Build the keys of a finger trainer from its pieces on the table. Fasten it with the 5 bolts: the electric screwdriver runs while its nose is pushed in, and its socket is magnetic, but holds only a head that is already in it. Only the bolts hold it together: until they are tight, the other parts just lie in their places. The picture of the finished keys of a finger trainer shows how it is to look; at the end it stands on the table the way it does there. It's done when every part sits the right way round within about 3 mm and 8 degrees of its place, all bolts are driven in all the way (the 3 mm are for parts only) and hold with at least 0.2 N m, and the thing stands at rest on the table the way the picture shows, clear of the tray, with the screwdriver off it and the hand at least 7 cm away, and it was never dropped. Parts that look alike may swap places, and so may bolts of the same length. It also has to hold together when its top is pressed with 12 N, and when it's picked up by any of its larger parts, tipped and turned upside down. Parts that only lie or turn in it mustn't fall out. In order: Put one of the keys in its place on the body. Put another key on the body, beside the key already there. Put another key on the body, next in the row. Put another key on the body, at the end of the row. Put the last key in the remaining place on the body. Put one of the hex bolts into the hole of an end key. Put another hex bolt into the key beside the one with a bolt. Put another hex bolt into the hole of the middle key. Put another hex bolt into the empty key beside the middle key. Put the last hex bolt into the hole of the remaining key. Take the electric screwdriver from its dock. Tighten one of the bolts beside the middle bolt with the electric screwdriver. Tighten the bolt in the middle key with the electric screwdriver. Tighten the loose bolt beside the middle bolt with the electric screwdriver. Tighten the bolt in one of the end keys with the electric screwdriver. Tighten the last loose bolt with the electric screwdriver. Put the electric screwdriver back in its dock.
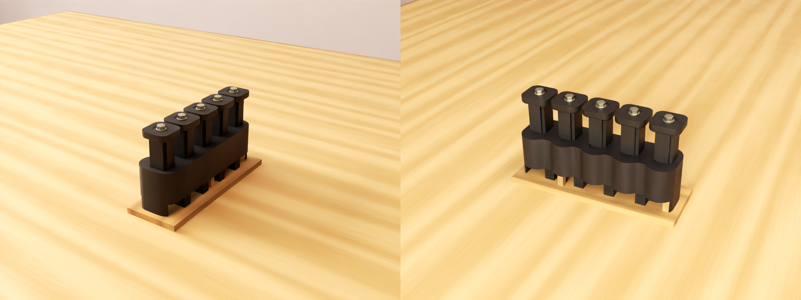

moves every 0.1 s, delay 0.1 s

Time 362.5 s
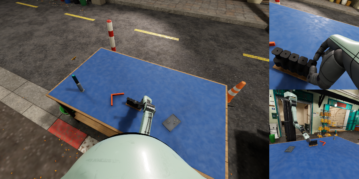C553 R511728382463591517545501589010t522535629i524574631m508554577r487551568e502665261

Rt500496500i499505500m500499504r500499504
Rt500498500m500499508r500498507
Rm500498509r500497508
Rt500501500m500500507r500499506
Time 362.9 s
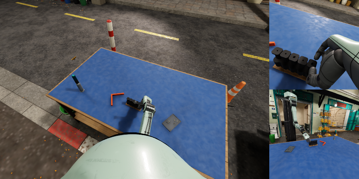C553 R511728382463591517545501589014t522532629i523580631m508552584r487549575e502665261

Rm500500505r500499504
Rr500500503
hold
hold
hold
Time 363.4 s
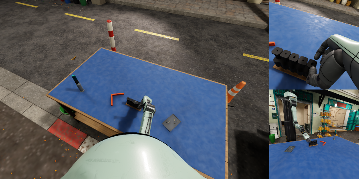C553 R511728382463591517545501589014t522533629i523580631m508552589r487548579e502665261

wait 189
Rt500498500i500503499
R500498500t500497500
R500496500t500498500
R500494500t500496500i499503500
R500491500t500497500
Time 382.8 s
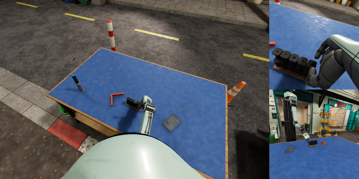C553 R511727382463591517545501589018t522530629i523583630m508552589r487548579e502665261

R499487501
R501484500t500504500i500497500
R506482499499500499500t500508500i501493500
R513482495t500511500i501490500
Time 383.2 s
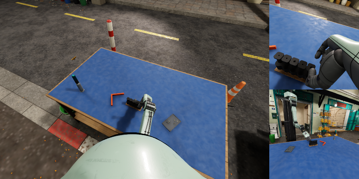C553 R512721382463591517545501589019t522530629i523583630m508552589r487548579e502666260

R523483489499499498500t500509500i501490500
R532485484499499497500t500506500i500495500m499500501
R538488483498500497500t500502500i500499500
R541492482498500497500t500495499i500498499m499500500
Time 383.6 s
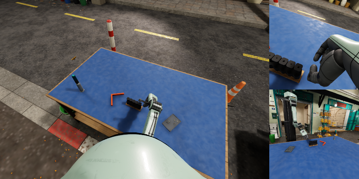C553 R526713376467593515544501590003t522541629i524573630m508552589r487548579e503666258

R543494482498500496500t500498498i501493498m500500497r500500497
R543495481498500496500t501504497i502490496m501500496r500500496
R543494481498501496500t501507497i502491496m501500496
R543495481498500496500t501507498i501495498m500500496r500500497
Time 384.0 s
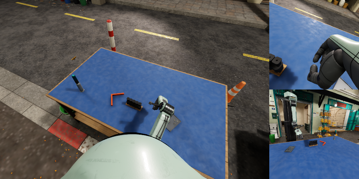C553 R543711369472595514545501589000t523541626i525565627m508552586r487549576e506666258

R543497481498500496500t499500503i498507504m500500503r500500503
R543499481497500495500m500499504r500500505
R542502481497500495500
R542503481498501496500m500501502
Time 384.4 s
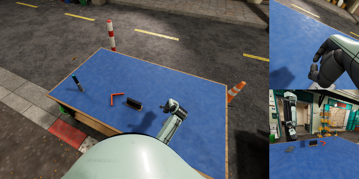C553 R562710360478597511545500589000t522543628i524570630m508551588r487548579e510665259

R544503480498501496500t500499500
R544504481498500496500
R542506482498500496500
R537508482498500496500
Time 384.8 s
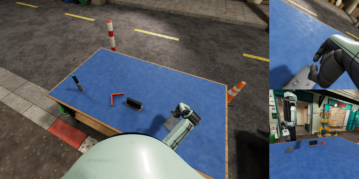C553 R582711352483598509545500589001t522542629i524571631m508553589r487549580e517664261

R529509485498500496500
R521510489
R512510494
R506508498
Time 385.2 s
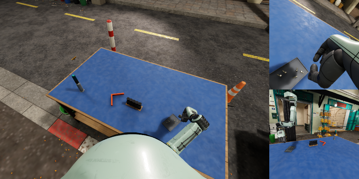C553 R594716346486599507545500589001t522542629i524571631m508553589r487549580e522662262

R502504499500501499500
hold
R499500500
hold
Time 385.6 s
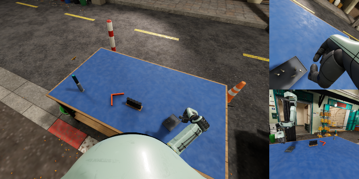C553 R595717345487599507546500589001t522542629i524571631m508553589r487549580e523662262

hold
R500503500
R500510500e500510500
R500517500e500520500
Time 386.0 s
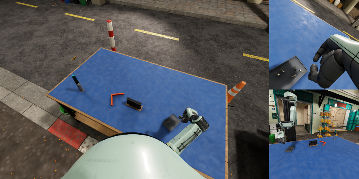C553 R595718345487599507546500589001t522542629i524571631m508553589r487549580e523662262

R500523500e500526500
R500527500e500528500
R500530500e500531500
R500529500e500534500
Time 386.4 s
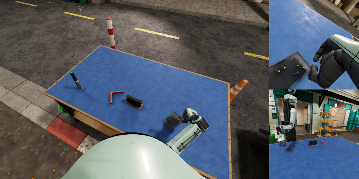C553 R595720345487599507546500589001t522542629i524571631m508553589r487549580e523662262

R500526500e500536500
R500523500e500535500
R500517500e500530500
R500509500e500522501
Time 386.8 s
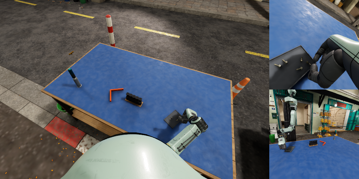C553 R595720345487599507546500589001t522542629i524571631m508553589r487549580e523661262

hold
hold
hold
hold
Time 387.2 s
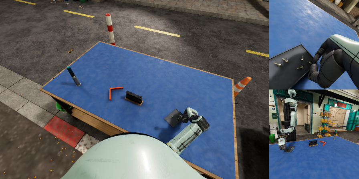C553 R595717345487599507546500589001t522542629i524571631m508553589r487549580e523662262

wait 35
R500501501
R500504505
R500508508
R500509507
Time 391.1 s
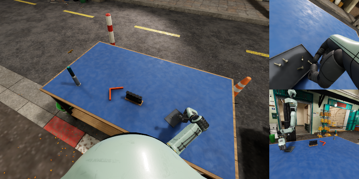C553 R595719347487599507546500589001t522542629i524571631m508553589r487549580e524662263

R500507505
R500504503
R500503501
R500502500
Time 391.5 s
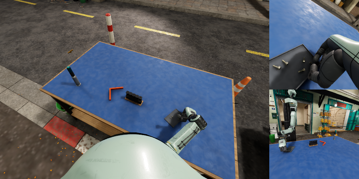C553 R595722349487599507546500589001t522542629i524571631m508553589r487549580e524661264

R500501500
R500501500
hold
hold
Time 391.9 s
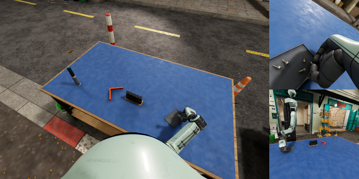C553 R595722349487599507546500589001t522542629i524571631m508553589r487549580e524661264

hold
hold
hold
hold
hold
hold
R499501499
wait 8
Rt500503500i500497500
Rt500505500i501495500
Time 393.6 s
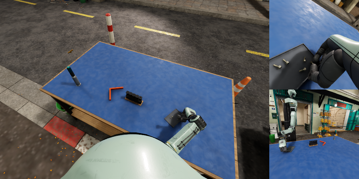C553 R595722349487599507546500589001t522542629i524571631m508553589r487549580e524661263

hold
Rt500504500i501495500
Rt500503500i500496500
Rt500503500
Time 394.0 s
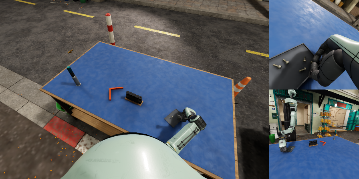C553 R595723349487599507546500589000t522547629i525565631m508553589r487549580e524662263

Rt500500499i500499499
Rt501502498i501497498m500500498r500500498
Rt501503498i501496497m500499496r500500496
Rt501504498i501496497
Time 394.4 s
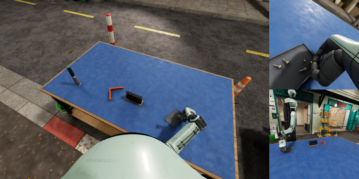C553 R595723349487599507546500589000t522547628i525564631m508553588r487549579e524661263

Rt501505497i501495497m500500496r500500496
Rm500500496r500500497
Rt500505498m500500496r500500497
Rm500500496r500500497
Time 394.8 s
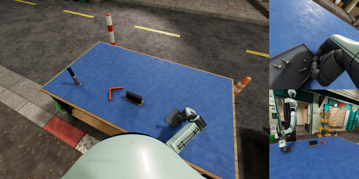C553 R595723349487599507546500589000t523548628i525564630m508552583r487549574e524661263

Rm500500496r500501497
Rm500500496r500501497
Rm500501497r500501497
Rm500501498r500501497
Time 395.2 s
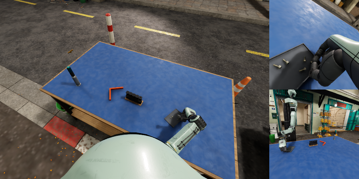C553 R595722349487599507546500589000t522548628i525564630m508552578r487550570e524661263

Rm500502498
Rr500502498
hold
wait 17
R500499500
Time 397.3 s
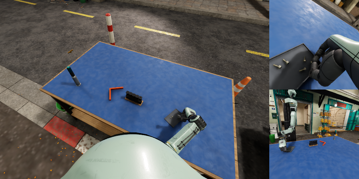C553 R595722349487599507546500589000t522548628i525564630m508554576r487552567e524661263

R501492499500499500500
R502484497500498500500
R507480488500494500500
R513481478500490500500
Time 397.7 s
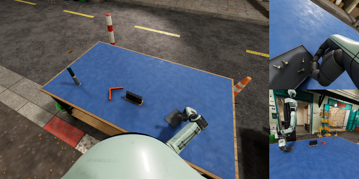C553 R595719348487599507544500590000t522548628i525564630m508554576r487552567e524661263

R517485473500487500500
R520490470499484500500
R520496468499484501500
R519501468500484501500
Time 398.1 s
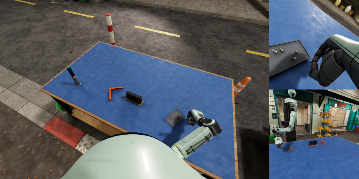C553 R603712335487599504523499597000t522548628i525564630m508554576r487552567e534659261

R518505469500484501500t501504498
R518507471499485500500t500502499i500497498m500499502r500499502
R515511476499487500500m500499503r500499503
R512514481499490500500t501503499i501496498m500499503r500499503
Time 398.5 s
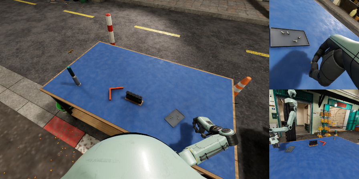C553 R610714323486599501503499600000t522548628i525564630m508554576r487552567e542655261

R507514488500494500500
R503511494t501504498i501495497m500500499r500500499
R501509498t501505498i501494497
R501507500499500500500m500501498r500501498
